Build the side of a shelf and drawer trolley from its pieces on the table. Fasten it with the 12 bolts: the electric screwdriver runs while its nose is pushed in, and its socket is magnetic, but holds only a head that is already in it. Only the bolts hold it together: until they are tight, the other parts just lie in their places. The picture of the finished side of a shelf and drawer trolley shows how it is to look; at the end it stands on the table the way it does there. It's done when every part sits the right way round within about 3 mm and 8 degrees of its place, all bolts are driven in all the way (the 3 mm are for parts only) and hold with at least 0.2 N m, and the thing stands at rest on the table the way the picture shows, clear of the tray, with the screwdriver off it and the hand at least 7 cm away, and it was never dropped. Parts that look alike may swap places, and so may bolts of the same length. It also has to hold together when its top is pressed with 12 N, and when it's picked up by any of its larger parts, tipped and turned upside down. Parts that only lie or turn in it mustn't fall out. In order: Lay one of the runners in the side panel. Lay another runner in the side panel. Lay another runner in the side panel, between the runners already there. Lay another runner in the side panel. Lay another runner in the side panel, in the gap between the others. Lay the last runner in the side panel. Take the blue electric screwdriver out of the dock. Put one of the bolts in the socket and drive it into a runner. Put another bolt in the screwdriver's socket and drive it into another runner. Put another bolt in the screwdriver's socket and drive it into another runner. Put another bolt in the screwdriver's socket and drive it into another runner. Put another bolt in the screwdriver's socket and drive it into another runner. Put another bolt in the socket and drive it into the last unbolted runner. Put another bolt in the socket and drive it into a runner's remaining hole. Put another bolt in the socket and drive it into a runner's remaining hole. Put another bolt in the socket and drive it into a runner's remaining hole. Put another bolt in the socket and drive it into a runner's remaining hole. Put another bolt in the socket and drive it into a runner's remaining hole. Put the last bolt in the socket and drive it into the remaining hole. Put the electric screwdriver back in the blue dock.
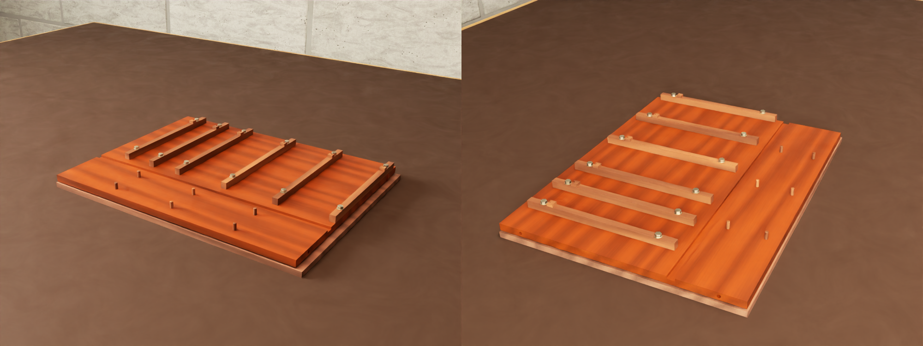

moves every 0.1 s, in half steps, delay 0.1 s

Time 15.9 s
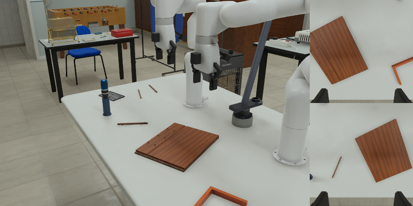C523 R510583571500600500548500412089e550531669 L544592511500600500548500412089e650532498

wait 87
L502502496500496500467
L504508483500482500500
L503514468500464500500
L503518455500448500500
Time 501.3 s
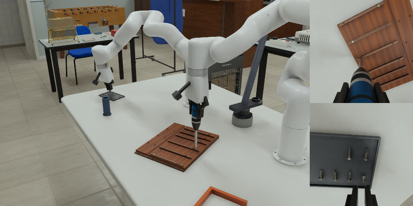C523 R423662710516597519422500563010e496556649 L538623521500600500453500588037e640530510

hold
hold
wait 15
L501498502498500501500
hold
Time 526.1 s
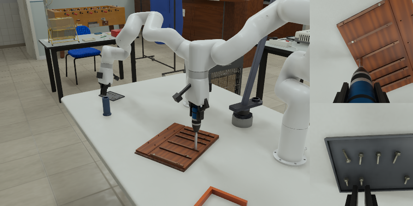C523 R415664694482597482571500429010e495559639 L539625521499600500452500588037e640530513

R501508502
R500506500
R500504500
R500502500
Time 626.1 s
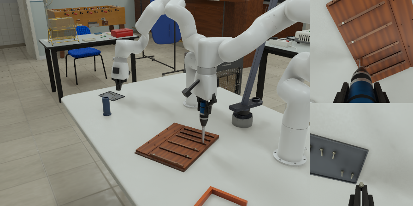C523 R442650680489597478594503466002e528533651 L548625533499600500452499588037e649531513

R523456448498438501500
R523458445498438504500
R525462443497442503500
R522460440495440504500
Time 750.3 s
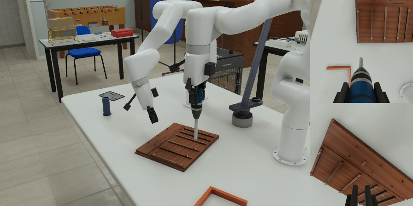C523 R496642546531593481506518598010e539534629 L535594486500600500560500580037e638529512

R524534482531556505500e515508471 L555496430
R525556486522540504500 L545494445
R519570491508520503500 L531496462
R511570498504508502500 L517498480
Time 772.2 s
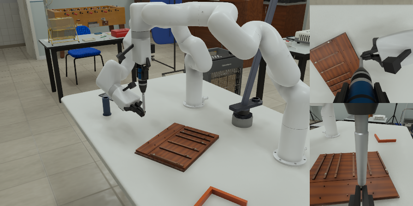C523 R482637556570538439434500425002e511546632 L485593554500600499452501588037e582549516

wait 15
L500498500502500499500
hold
L500498497
hold
hold
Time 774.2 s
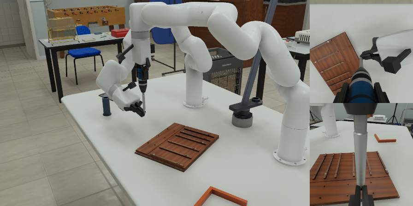C523 R482637556570538439434500425002e511546632 L485593554501600500452501588037e582549516

hold
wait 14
L500498500501500502500
hold
hold
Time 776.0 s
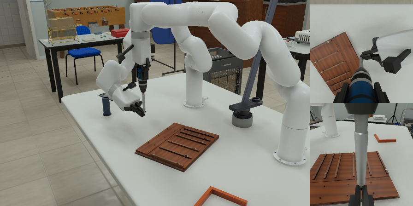C523 R482637556570538439434500425002e511546632 L485593554500600500452500588037e583548515

hold
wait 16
L502500499
L502502499
L500502500500502500500
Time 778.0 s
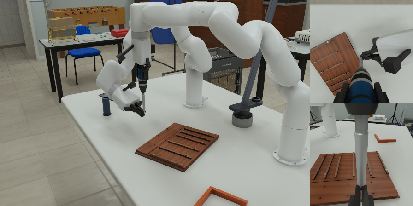C523 R482637556570538439434500425002e511546632 L485593554500600500452500588037e583548515

L500500500500516500500
L500498500500530500500
L500498500500538500500
L500498500500538500500
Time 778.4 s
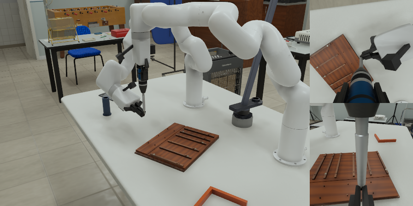C523 R482637556570538439434500425002e511546632 L485594553500600500466500594037e583548515

L500498500500538500500
L500498500500538500500
L500498500500538500500
L500498500500538500500
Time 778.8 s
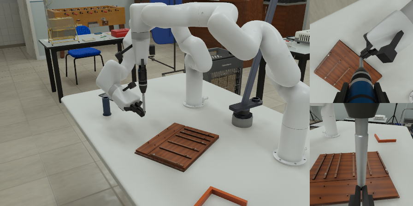C523 R482637556570538439434500425002e511546632 L485594554500600500494500600037e582549514

L500498500500538500500
L498498501500538500500
L498498501500538500500
L500498500500538500500
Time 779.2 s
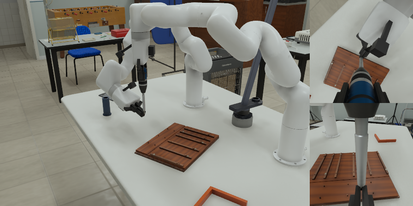C523 R482637556570538439434500425002e511546632 L485594554501600500526500596037e581549514

L500498500500538500500
L500498500500538500500
L500498500500538500500
L500498500501534502500
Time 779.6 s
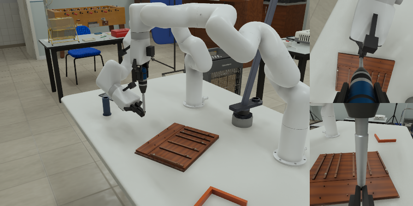C523 R482637556570538439434500425002e511546632 L485594553501600500549499587037e581550513

L500500500500522500500
hold
hold
L500498500
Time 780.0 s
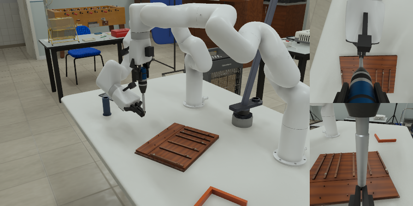C523 R482637556570538439434500425002e511546632 L485594554501600500561499580037e581550513

hold
Le509494516
hold
hold
hold
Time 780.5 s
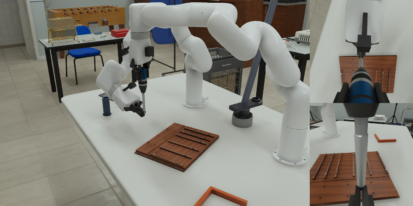C523 R482637556570538439434500425002e511546632 L485594553501600500560499580037e582549515

hold
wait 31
L500500500500512500500
L500500500500528500500
L500500500500536500500
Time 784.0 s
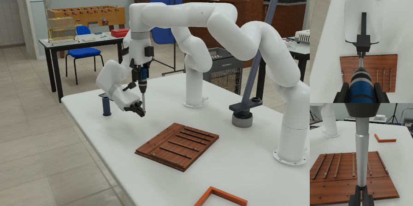C523 R482637556570538439434500425002e511546632 L485594553501600500565499576037e582549515

L500500500500538500500
L500500500500538500500
L500500500500538500500
L500500500500538500500
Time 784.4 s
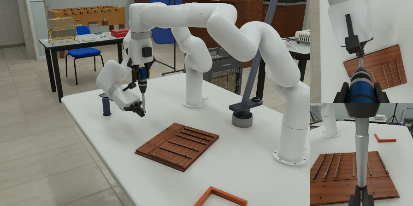C523 R482637556570538439434500425002e511546632 L485594553501600500584499555037e581549514

L500500500500538500500
L500500500500538500500
L500500500500538500500
L500500500500538500500
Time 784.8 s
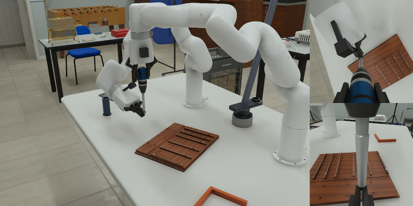C523 R482637556570538439434500425002e511546632 L485594554500600500596499529037e581550514

L500500500500538500500
L500500500500538500500
L500500500500538500500
L500500500500538500500
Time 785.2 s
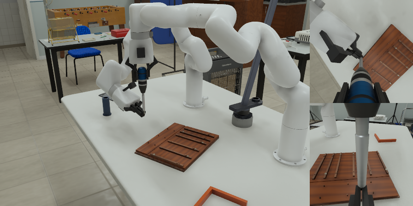C523 R482637556570538439434500425002e511546632 L485594554500600500600500497037e581550513

L500500500500538500500
L500500500500528500500
hold
hold
